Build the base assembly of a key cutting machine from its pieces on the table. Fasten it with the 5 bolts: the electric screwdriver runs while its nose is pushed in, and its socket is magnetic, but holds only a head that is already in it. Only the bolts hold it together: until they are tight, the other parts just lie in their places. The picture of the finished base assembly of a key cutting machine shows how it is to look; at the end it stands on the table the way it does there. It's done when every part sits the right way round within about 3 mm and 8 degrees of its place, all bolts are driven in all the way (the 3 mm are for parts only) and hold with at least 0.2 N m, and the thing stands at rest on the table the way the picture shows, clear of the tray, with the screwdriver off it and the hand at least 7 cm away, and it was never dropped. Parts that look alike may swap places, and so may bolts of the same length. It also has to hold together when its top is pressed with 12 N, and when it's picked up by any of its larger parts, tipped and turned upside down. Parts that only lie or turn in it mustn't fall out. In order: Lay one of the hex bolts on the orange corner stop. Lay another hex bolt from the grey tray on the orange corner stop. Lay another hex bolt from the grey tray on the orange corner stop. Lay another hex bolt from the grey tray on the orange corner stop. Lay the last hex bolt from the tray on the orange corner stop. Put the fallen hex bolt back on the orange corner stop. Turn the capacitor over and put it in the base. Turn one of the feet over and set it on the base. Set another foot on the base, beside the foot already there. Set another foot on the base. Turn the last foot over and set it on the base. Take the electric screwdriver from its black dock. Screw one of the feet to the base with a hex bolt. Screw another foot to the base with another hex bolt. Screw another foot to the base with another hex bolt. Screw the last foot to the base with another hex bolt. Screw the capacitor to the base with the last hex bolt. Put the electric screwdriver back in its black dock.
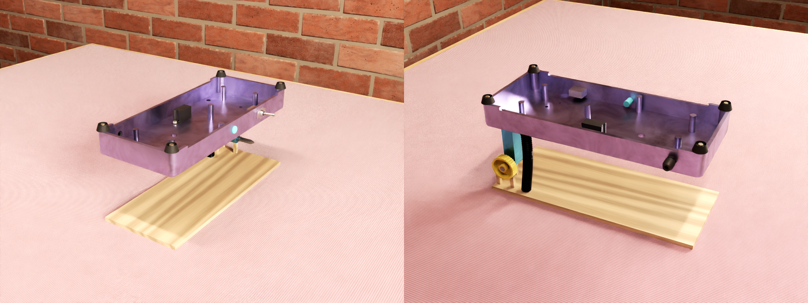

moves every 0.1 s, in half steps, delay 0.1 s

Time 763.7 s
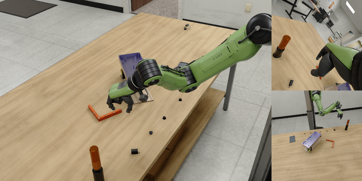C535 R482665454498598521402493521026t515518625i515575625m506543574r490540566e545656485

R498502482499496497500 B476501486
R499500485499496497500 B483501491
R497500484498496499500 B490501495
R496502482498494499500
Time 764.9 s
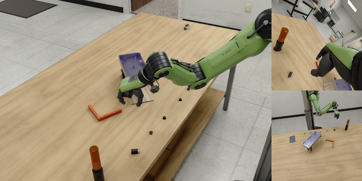C535 R489665460499598518402496520026t515518625i515575625m506543574r490540566e556657492

R501500498500498500500
R500500500500500500500 B500500500
hold
hold
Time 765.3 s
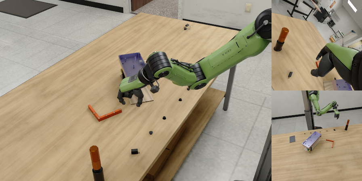C535 R489665460499598518402496520026t515518625i515575625m506543574r490540566e556658492

hold
R498512499
R494532498500498500500
R493556497500494500500
R493572497497492501500
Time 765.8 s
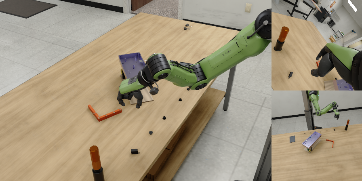C535 R489669460499598518402496519026t515518625i515575625m506543574r490540566e557658492

R494584500497492501500
R497594503498492499500
R501596503498492499500
R505596504496490500500
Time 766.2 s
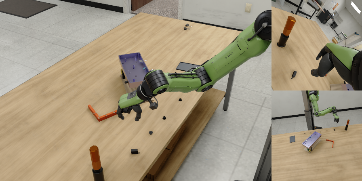C535 R487687460499599517401496513026t515518625i515575625m506543574r490540566e564663495

R511590506496492500500
R515584510496492499500
R517576511496494499500
R517564511496494500500
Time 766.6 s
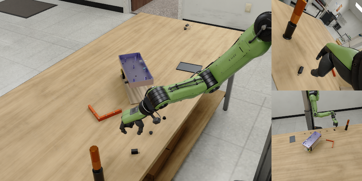C535 R489707462498599514400497507026t515518625i515575625m506543574r490540566e572668498

R516554508
R514544507498496499500
R509526503
R504510501
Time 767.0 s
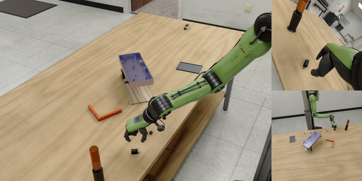C535 R493719464498599512400498503026t515518625i515575625m506543574r490540566e577670501

hold
hold
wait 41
R499502497500498500500
R492512486501492498500
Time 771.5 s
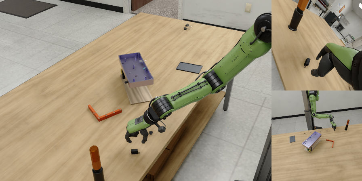C535 R493720464498599512400498503026t515518625i515575625m506543574r490540566e578670501

R485522477503486499500
R486528475503486499500
R491530479501488498500
R495524490500492500500
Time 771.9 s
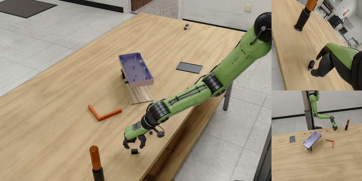C535 R490726460499599513400499494026t515518625i515575625m506543574r490540566e577671496

R499518497
R500510500500498500500
hold
hold
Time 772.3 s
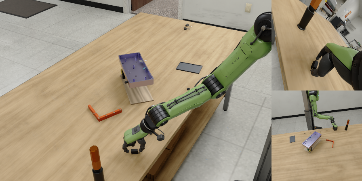C535 R490729459498599513400499491026t515518625i515575625m506543574r490540566e577672494

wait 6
R502502501
hold
hold
hold
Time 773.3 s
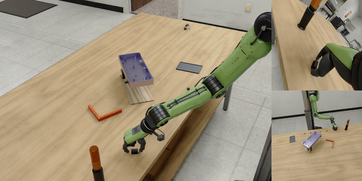C535 R490729459498599513400499491026t515518625i515575625m506543574r490540566e577672494

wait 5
Rt500506500i500496500
hold
Rt500506500i500496500
Rt500505500i500496500
Rt500505500i500496500
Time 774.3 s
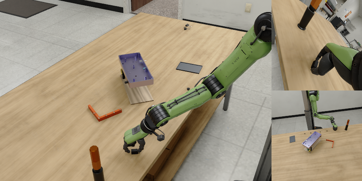C535 R490729459498599513400500491017t515525625i515571625m506543574r490540566e577672494

Rt500505500i500496500
Rt500505500i500496500
Rt500501500i500499500
Rt500506498i501494498m500500499r500500499
Rt501512496i502488497m500500497r500500497
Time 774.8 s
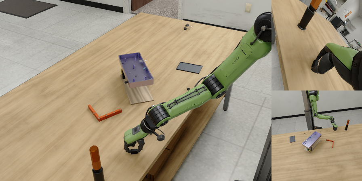C535 R490729459498599513400499491012t515529625i515568626m507543574r490540566e577672494

Rt501514495i502486496
Rt501513496m500500497r500500497
Rm500500497r500500497
Rm500500497
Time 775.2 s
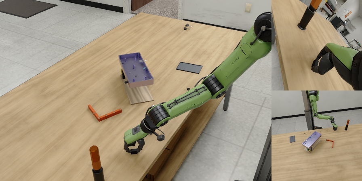C535 R490729459498599513400500491010t516530624i516567625m507543570r490540562e577672494

Rm500500497r500500497
Rm500500497
Rm500500497r500501497
Rm500500497
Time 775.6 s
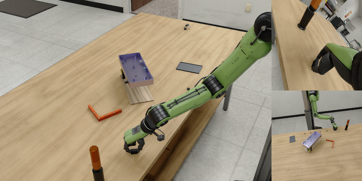C535 R490729459498599513400500491010t516530624i516567625m507543566r490540559e577672494

Rm500501498r500501498
Rr500501499
Rm500501499r500501499
Rm500501499r500501499
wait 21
Rt502512497
hold
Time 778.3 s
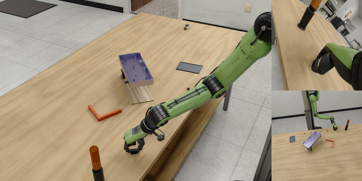C535 R490729459498599513400499491011t516530624i516567625m507545563r490543556e577672494

hold
hold
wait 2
Rt500513496
hold
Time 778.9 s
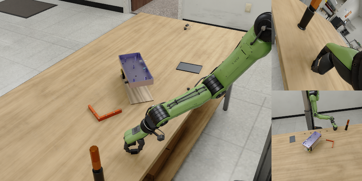C535 R490729459498599513400499491011t516530624i516567625m507545563r490543556e577672494

hold
hold
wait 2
Rt502513497
hold
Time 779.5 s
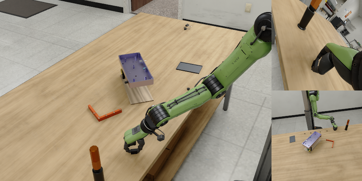C535 R490729459498599513400499491011t516530624i516567625m507545563r490543556e577672494

hold
Rt501513496
R500498500
R497486501500502500500
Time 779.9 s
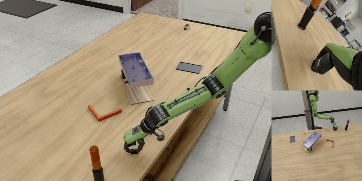C535 R490729459498599513400500491010t516530624i516567625m507545563r490543556e577672494

R495468502500506500500
R488452510500514500500
R482444521500520500500
R475438531503526499500
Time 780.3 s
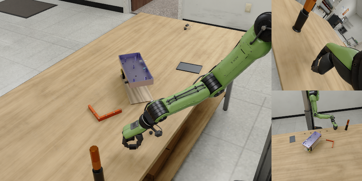C535 R488721461499599513400499498010t516530624i516567625m507545563r490543556e575670495

R472434536503532499500
R473434539500534500500
R479434539502534501500
R481434540502532501500
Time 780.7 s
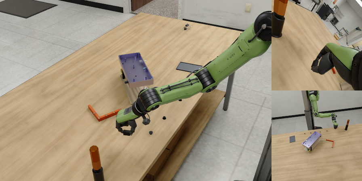C535 R483707469502599514402499522010t516530624i516567625m507545563r490543556e568666497

R483434541501532503500
R487438536501532503500
R492442533501530503500
R495450530501526503500
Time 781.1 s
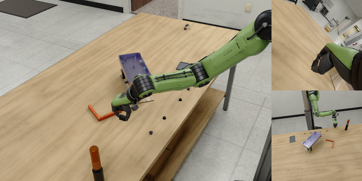C535 R479694476504599513411498545010t516530624i516567625m507545563r490543556e561660498

R497456526501522503500t500512496
R499464521501518503500
R499472515500514500500
R501484509500508500500
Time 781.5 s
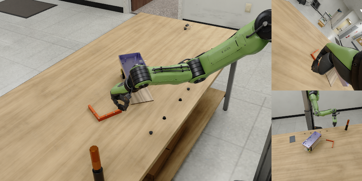C535 R478685481504599513419496558011t516530624i516567625m507545563r490543556e557656500

R500492504
hold
R499500502500500500500
R500500500
hold
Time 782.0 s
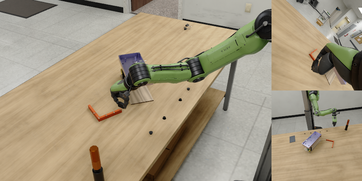C535 R478683482504599513420496560011t515530624i516567625m507545563r490543556e556655500

Rt501512497
hold
R501500503 B500500494
R502502518502504501500 B500500479
R505502543506512500500 B500500461
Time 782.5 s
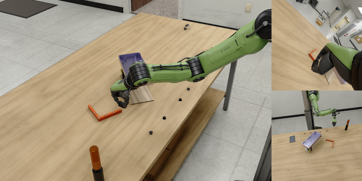C535 R479683485505599513421496562011t515530624i516566625m507545563r490543556e556655501

R510504559508516501500 B500500449
R510506553508514501500 B500500448
R507502526 B500500456
R499498491500498500500 B500500473
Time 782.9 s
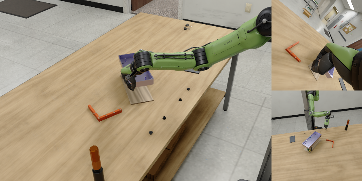C535 R489684521508598517439492579011t515530624i516566625m507545563r490543556e565653519

R489494460496490500500t502513497 B502500489
R484494451493488502500 B509500489
B519500477
R500504511503502499500 B530499461
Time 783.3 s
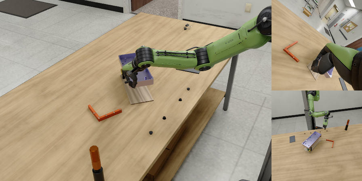C535 R488683521507599513438494578011t516530624i516566625m507545563r490543556e567654521

R512508536507510498500 B538498449
R516508544507514498500 B545498440
R518504537507512498500 B552497434
R517504528505510498500 B555496428
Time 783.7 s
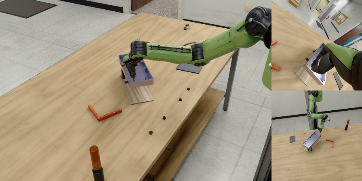C535 R489684543511598515455491589010t516530624i516566625m507545563r490543556e565653529

R514504520505508498500 B556496426
R510502514t500513496 B556496429
R503500503 B553497433
R496498494499498502500 B547497439
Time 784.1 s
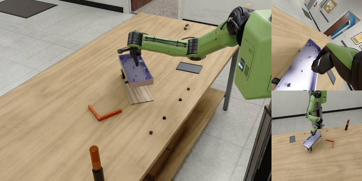C535 R495685576517598514483489598010t516530624i516566625m507545563r490543556e564652540

R488496487499494502500t501512496 B540498447
R483494483497492503500 B532498459
R472494477495490502500 B523499471
R464494472494488504500 B512499486
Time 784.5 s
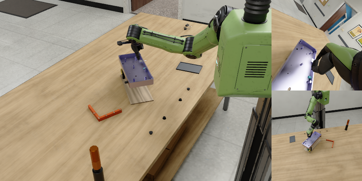C535 R496684590517598510494491599010t516530624i516566625m507545563r490543556e562652546

R461492466493486506500
R467492468494486504500
R478496479497492503500
R486500491497496501500
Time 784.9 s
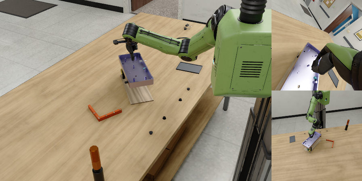C535 R488683584513599507485495599010t516530624i516566625m507545563r490543556e556654544

R493502497
hold
hold
R501498498
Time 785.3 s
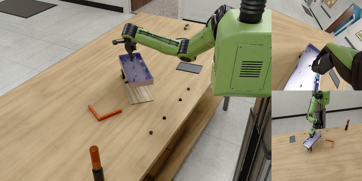C535 R487683584512599506484496599010t516530624i516566625m507545563r490543556e555654543

Rt502512497
R498500499
R500500500 B500500500
hold
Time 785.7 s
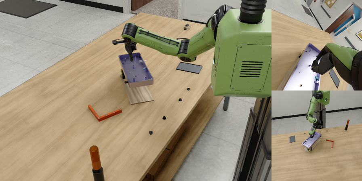C535 R487683584512599506485496599010t516530624i516566625m507545563r490543556e555654543

hold
R500504500
R497522497498498499500
R494536493497494501500t500512496
R494540493497494501500
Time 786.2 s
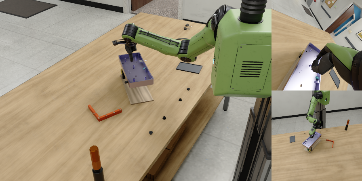C535 R487685584513599505484497599010t516530624i516566625m507545563r490543556e555655542

R495534496497496501500
R497518497t501512497
hold
hold
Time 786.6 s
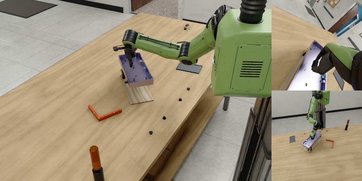C535 R486692583512599504481498598010t516530624i516566625m507545563r490543556e556657541

R500500500
hold
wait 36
Rt502512497
hold
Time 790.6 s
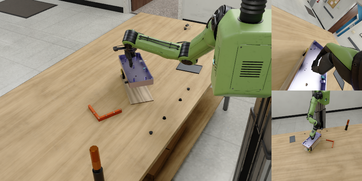C535 R486692583511599504481498598010t516530624i516566625m507545563r490543556e556657541

hold
hold
Ri501487496
hold
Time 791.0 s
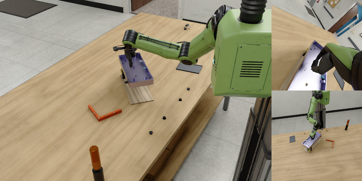C535 R486692583511599504481498598010t517530624i516566625m507545563r490543556e556657541

Rt500513497
hold
Rt500513496
hold
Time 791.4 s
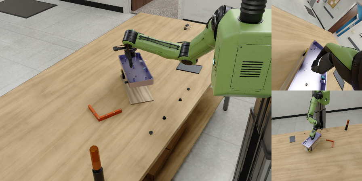C535 R486692583511599504481498598011t516530625i515566625m507545563r490543556e556657541

hold
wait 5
Ri502487497
hold
hold
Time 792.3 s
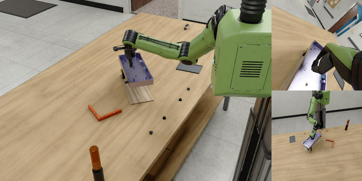C535 R486692583511599504481498598010t516530624i515566625m507545563r490543556e556657541

hold
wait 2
Rt500512496
hold
hold
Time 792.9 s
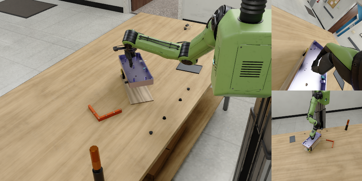C535 R486692583511599504481498598010t516530624i515566625m507545563r490543556e556657541

hold
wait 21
R498504499500498500500
R493516497497496501500
R489528494
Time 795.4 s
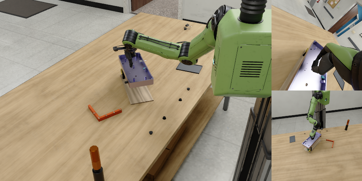C535 R486692583511599504480498598011t515530624i515566625m507545563r490543556e556657540

R488528493497498503500
R491524497497498503500t500512497
R496518499
R498510499
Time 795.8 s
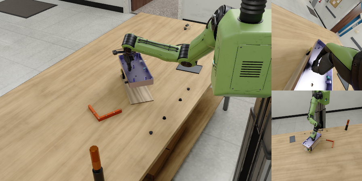C535 R484698582510599502478500598011t515530624i515566625m507545563r490543556e555659538

R500504500t501513497
Ri502487496
hold
hold
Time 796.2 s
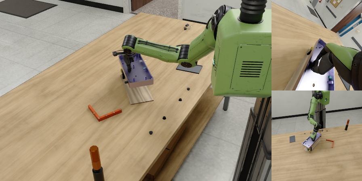C535 R483700582510600502478501598011t515530624i515565625m507545563r490543556e555659538

hold
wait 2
R501500498t502514496
R499500497
R497498497
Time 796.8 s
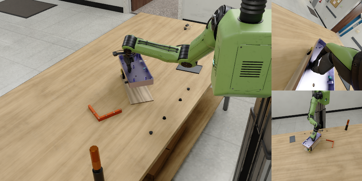C535 R483700581510600502478500598011t515529624i515565625m507545563r490543556e555659538

hold
hold
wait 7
R501502498499500502500
hold
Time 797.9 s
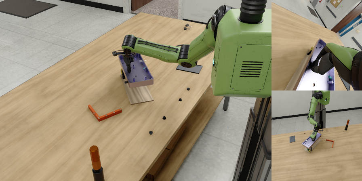C535 R483700581509600501478501598011t515529624i515565625m507545563r490543556e555659538

R500502500
R500502500
R500502500
R500502500
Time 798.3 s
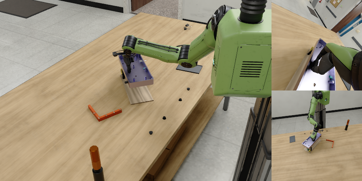C535 R483700581509600501478501598011t515529624i515565625m507545563r490543556e555659538

R500502500
R500504500
hold
R501504498
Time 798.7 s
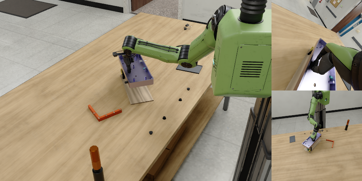C535 R483701581509600501478501598011t515530624i515565625m507545563r490543556e555659538

hold
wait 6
Rt501509498i502491498
Rt500503499i500497499
Rt500499500i500501500
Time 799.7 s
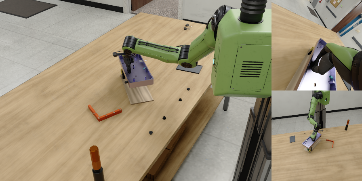C535 R483701581508600501478501598011t515530624i515566625m507545563r490543556e555659538

Rt500497500i500502500
Rt500496500i500502500
R500500500t500494500i500503500m500500501r500500501
Rt500494500i500504500m500499505r500498505
